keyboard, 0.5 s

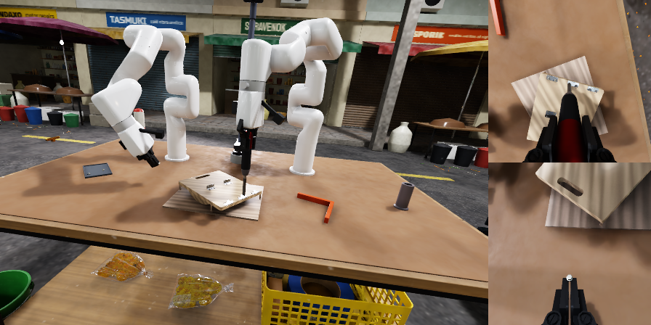R -329 291 820, 46 86 21, -2 25 -97, 2. L 23 162 686, 0 100 -2, -48 -2 -88, 30. Camera 391, 2 32 95, 100 -7 0

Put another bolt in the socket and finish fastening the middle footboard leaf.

R> d43 f9 s13 k11 q21 l8 x2 L> f1 s1 x14
